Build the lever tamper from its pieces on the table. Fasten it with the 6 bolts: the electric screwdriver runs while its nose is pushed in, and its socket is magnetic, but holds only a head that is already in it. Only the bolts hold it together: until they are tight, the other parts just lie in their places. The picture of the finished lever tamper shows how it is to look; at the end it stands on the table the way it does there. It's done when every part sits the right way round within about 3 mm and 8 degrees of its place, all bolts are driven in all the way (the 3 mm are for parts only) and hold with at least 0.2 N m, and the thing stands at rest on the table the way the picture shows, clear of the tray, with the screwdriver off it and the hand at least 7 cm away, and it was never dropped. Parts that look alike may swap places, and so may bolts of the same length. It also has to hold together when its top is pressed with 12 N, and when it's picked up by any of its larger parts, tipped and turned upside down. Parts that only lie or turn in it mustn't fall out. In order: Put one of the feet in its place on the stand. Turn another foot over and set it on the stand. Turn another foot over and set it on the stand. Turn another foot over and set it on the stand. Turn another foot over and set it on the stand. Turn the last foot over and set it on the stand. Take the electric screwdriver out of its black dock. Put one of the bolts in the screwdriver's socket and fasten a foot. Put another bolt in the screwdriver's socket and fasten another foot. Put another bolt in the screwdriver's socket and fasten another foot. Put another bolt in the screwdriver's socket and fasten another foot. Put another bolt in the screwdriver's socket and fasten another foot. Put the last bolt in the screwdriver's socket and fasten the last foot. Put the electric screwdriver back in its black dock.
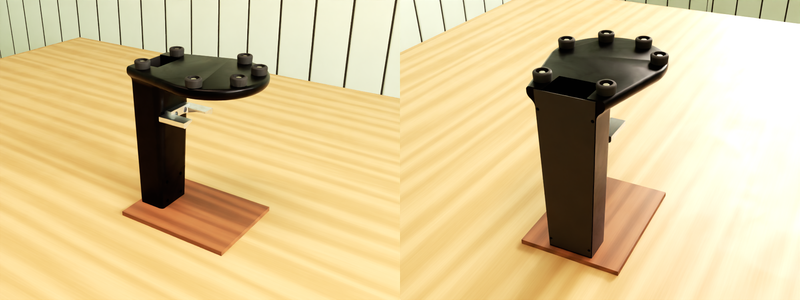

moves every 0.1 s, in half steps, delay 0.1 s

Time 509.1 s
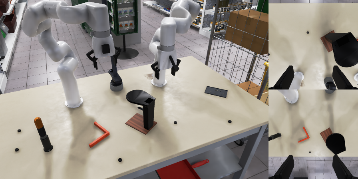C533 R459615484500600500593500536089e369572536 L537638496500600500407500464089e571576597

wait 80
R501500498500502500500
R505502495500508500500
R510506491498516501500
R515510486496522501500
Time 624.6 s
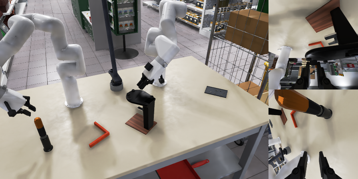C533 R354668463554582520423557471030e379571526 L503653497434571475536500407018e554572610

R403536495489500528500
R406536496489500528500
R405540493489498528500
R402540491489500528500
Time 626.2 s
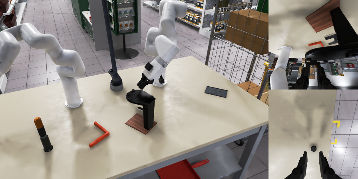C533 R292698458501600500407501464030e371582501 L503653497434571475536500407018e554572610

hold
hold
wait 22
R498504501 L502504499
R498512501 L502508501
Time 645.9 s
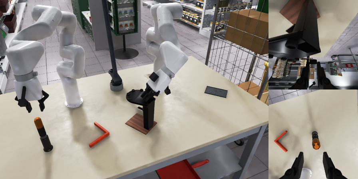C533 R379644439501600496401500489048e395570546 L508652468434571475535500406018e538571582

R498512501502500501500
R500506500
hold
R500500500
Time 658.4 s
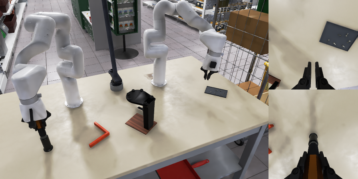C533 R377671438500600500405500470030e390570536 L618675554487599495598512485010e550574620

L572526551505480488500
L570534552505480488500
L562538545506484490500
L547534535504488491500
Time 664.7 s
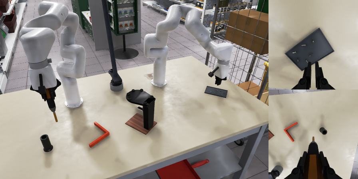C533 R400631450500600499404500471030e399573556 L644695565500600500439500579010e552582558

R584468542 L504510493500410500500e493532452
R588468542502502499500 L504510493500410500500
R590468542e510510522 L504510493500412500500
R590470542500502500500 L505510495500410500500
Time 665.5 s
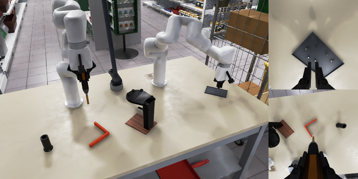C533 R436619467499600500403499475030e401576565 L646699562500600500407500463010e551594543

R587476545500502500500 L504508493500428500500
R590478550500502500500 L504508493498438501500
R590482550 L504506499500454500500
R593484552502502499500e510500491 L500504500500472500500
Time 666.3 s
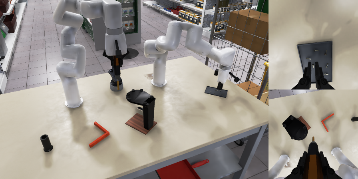C533 R475612487499600500402499479030e405575562 L647701561500600500445500417010e550601537

R595486545e522494459
R591484544500502500500
R591482546501504498500e545508467
R592482548
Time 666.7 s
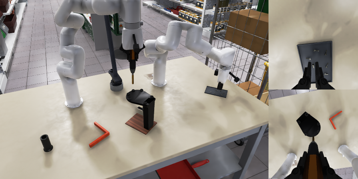C533 R495609497499600501402499480030e409574552 L647701561500600500444500417010e550601537

R590492550499502498500
R579498541
R564502530
R545504521502502499500
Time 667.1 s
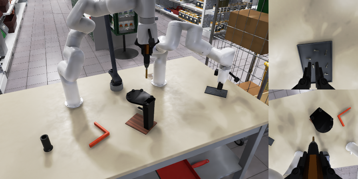C533 R513607508500600500402500482030e424581550 L647701561500600500444500417010e550601537

R528504513
R514506505500500500500
hold
hold
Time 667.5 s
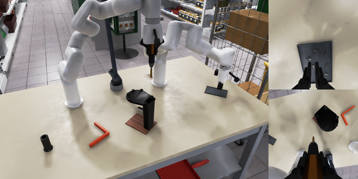C533 R519609510500600501402500483030e431584549 L647701561500600500444500417010e550601537

hold
hold
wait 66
L495502503
L486504510500502500500
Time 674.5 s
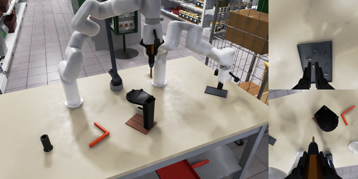C533 R519609510500600501401500483030e431584549 L647701561500600500444500417010e551601537

L479506514500504500500
L476506517
L476510517500502500500
L481514513500504500500
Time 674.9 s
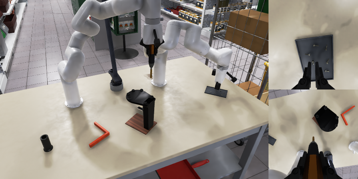C533 R519609510500600501401500483030e431584549 L643702563500600500443500418010e548600538

L487516506
L492516502
L500514500
L501512502
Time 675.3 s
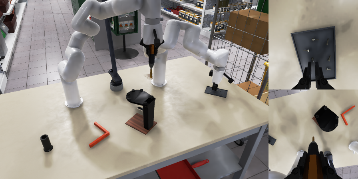C533 R519609510500600501401500483030e431584549 L640705565500600500441500419010e547600538

L502506499
hold
hold
L500502500500500500495
L500502500500500500495
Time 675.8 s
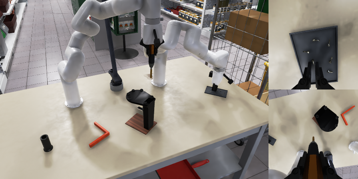C533 R519609510500600501401500483030e431584549 L640707565500600500441500419010e548600538

L500502500500500500495
L500502500500500500495
L500496500
hold
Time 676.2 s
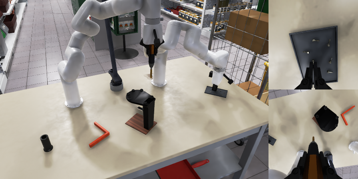C533 R519609510500600501401500483030e431584549 L640707565500600500441500419002e548600538

L500502500
hold
hold
hold
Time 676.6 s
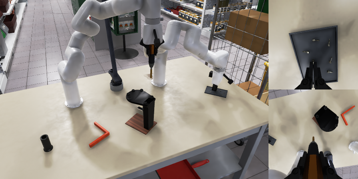C533 R519609510500600501401500483030e431584549 L640707565500600500441500419002e548600538

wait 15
L500498500
L500494500
L496486499e492498500
L491476498499504502500
L481466493496512507500
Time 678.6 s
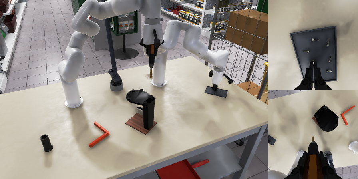C533 R519609510500600501401500483030e431584549 L639706565500600500441500419002e547600538

L464460483493520514500
L441460473491532521500
L424462463485542527500
L415466461479546530500e482460542
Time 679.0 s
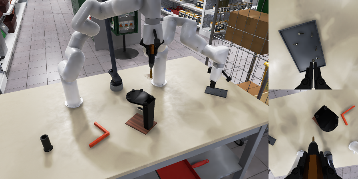C533 R519609510500600501401500483030e431584549 L631697561490599496430490430002e542593543

L408464459475550532500
L408464459473548530500
L412464458470548529500
L409464454467548530500
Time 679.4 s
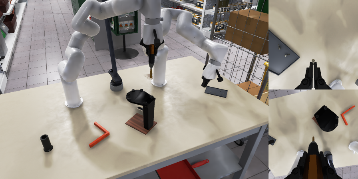C533 R519609510500600501401500483030e431584549 L612690553467593487415464462002e538584553

L406464453462546529500
L407468455459542526500
L404468453455542525500
L405466455453540525500
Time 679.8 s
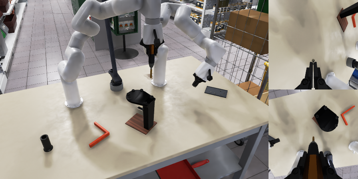C533 R519609510500600501401500483030e431584549 L593682543444580478418443504002e537577565

L407466457452536523500
L406466457448534522500
L406464457448530520500
L405464455445526519500
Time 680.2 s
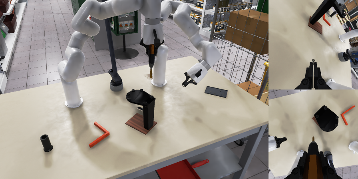C533 R519609510500600501401500483030e431584549 L572675533425560472435440547002e538573574

L404464453443524520500
L407464457443520520500e519492530
L404462458441518518500
L404462458441514518500
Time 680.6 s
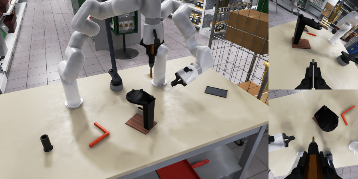C533 R519609510500600501401500483030e431584549 L552667524413536467454459579002e539572580

L408464459444510515500
L418468464452504513500e512498513
L430472471463502510500
L447478479477500506500
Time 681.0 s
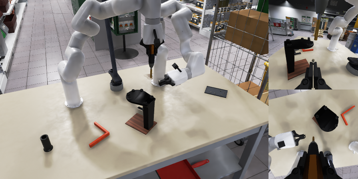C533 R519609510500600501401500483030e431584549 L532660515407511466464490593002e542571583

R500498500 L457484485488500503500
L473492491495498503500
L482496496
L493498498
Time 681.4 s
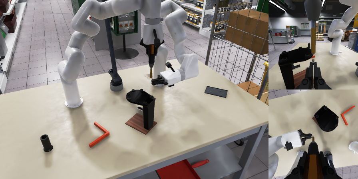C533 R519609510500600501401500483030e431584549 L523656512406504465465500594002e534572581

L498500499
hold
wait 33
R501502502
R501506502
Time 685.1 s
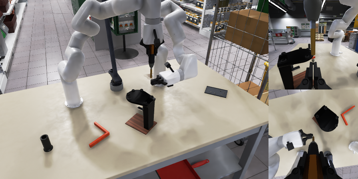C533 R519609510500600501401500483030e431584549 L522656511407504464464500593002e533572581

R501508502498500501500
R501508502
R501510504
R502508501
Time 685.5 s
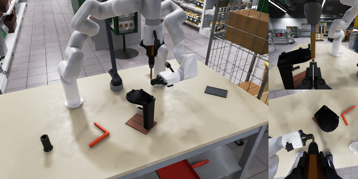C533 R519611510500600500401500483030e430584550 L522656511407504464464500593002e533572581

hold
L500498500
R500502500
hold
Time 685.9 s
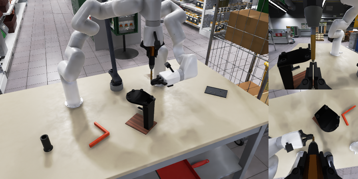C533 R519612510500600500401500483030e430584551 L522656511407504464464500593002e533572580

hold
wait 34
R502502499
R504500499
hold
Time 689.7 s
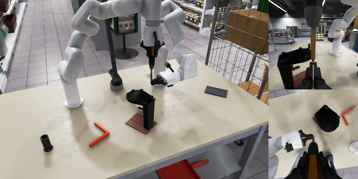C533 R519612510499600500401499483030e430585550 L522656511407504464464500593002e533572580

R504500501
R504500501
R504500501
R502500501
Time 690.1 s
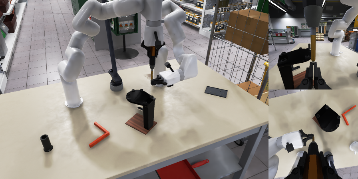C533 R520612510499600500401499483030e431585550 L522656511407504464464500593002e533572580

R505500503
R505498503
R505498503
R504500501 L500500500
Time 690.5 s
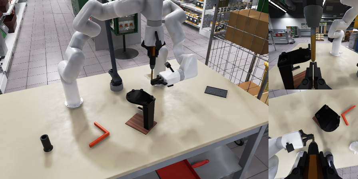C533 R520612511498600499401498483030e432586550 L522656511407504464464500593002e533572580

R504500501501500496500 L500500500501500496500
L502500499504500491500
L501500502507500486500
L501498502506500484500
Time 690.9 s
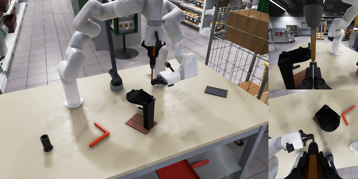C533 R521612511499600499401499483030e432586550 L522656511407508464464500593002e528573580

L500498500505502486500
L501498498504500491500
L500500500
L500500500500500500500
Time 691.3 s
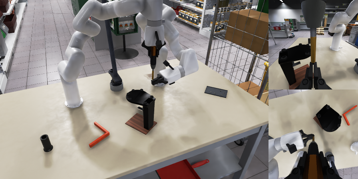C533 R521612511500600500401500483030e431585550 L523656511408518465464500593002e515577580

hold
L500500500
hold
hold
hold
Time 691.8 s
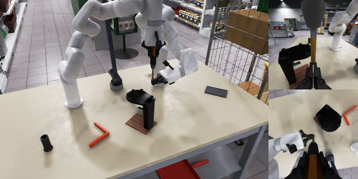C533 R521612511500600500401500483030e431585550 L522656512408518465464500593002e515577580

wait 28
R500496500
R500494500
R500492500
R498492501
R494494500 L500500500499500504500
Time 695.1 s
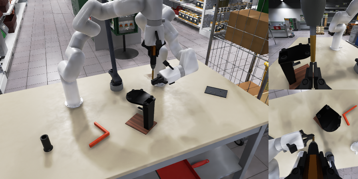C533 R521611511500600500401500483030e432585550 L522656512408518465464500593002e515577580

R491496498 L500502500496500509500
R491498498 L499502498495500514500
R493498498 L499502496493500514500
R495500497 L499500498495500512500
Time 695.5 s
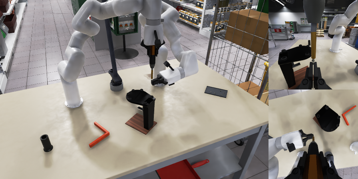C533 R520610511500600500401500483030e430584551 L522656511407511465465500593002e523574579

R498500499 L498500499498500507500e551490511
R498504501 L498502499499500502500
R500504500
hold
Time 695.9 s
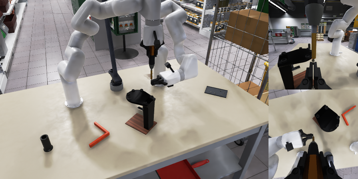C533 R519611510500600500401500483030e429584551 L522656511407504465465500594002e535572581

hold
R500500500
hold
L500498500
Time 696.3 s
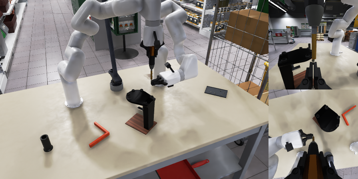C533 R519612510500600500401500483030e429584551 L522656511407504465465500594002e535572581

hold
hold
hold
hold
hold
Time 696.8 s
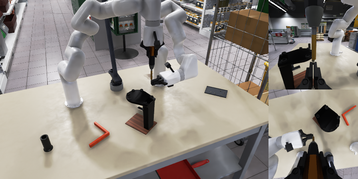C533 R519612511500600499401500483030e429584551 L522656511407504465465500594002e534572581

hold
hold
hold
hold
hold
hold
hold
hold
hold
hold
hold
hold
hold
hold
hold
hold
hold
hold
hold
hold
hold
hold
hold
hold
hold
hold
hold
hold
R501500502
hold
R500502500
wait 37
R502500501
R505502503
R505502503
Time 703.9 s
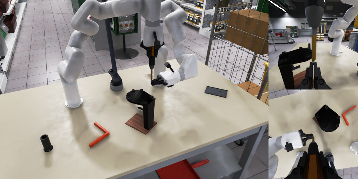C533 R519612510500600499401500483030e429584551 L522656511407505465465500594002e534572581

R505500503
R505500503
hold
R505502503
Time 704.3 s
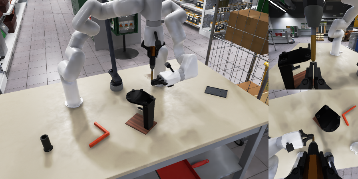C533 R520612511499600499401499483030e431585551 L522656511407505465465500594002e534572581

hold
R503500503 L500500500
L500500500501500498500
L501498502502500493500
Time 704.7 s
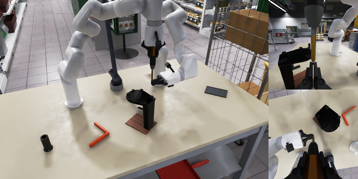C533 R521612511499600499401499483030e431585551 L522656511407504465465500594002e535572581

L501498502505500488500
L500496500506500484500
L500496500507500486500
L500496500504500491500
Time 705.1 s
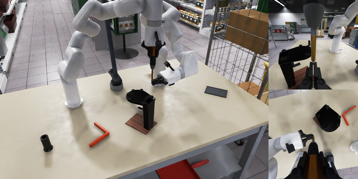C533 R521612511499600499401499483030e431585551 L523656512407514465464500593002e520575579

hold
hold
hold
hold
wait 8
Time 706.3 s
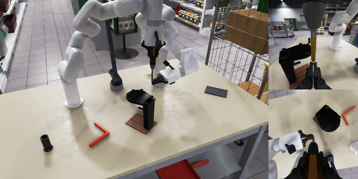C533 R521612511499600499401499483030e431585551 L523656512408519465464500593002e515577580

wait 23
R502500499502496499500
R499500498502490499500
R498500499501484498500
R498500499501476498500
R498500499502462499500
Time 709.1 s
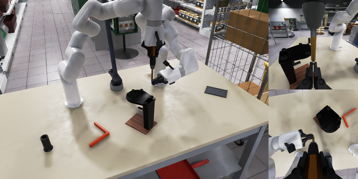C533 R520612511499600499403499476030e431585551 L523656512408519465464500593002e515577580

R497500497502450499500
R499500498502448499500
R499500498500444500500 L500500500
R498498501500444500500e487490491
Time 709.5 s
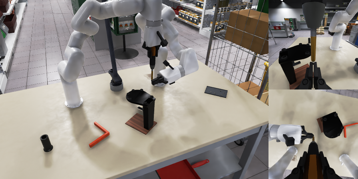C533 R520612511500600500417500444030e430584550 L523656512408519465464500593002e515577580

R498498501500440500500
R500498500502440499500
R500498500502440499500
R501496502500444500500
